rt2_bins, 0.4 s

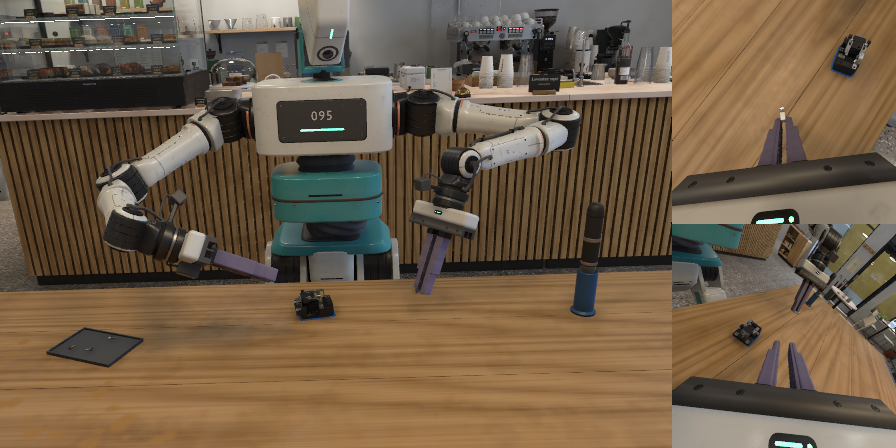R 483 -93 139, -25 86 -45, 79 45 41, 16. L 402 202 67, 28 -31 -91, -73 -69 1, 7. Base. Camera 1406 72 552, -94 -4 -33, -3 100 -4

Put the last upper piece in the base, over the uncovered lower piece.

0 128 127 126 131 130 128 224 159 58 141 105 76 101 255 128 128 128
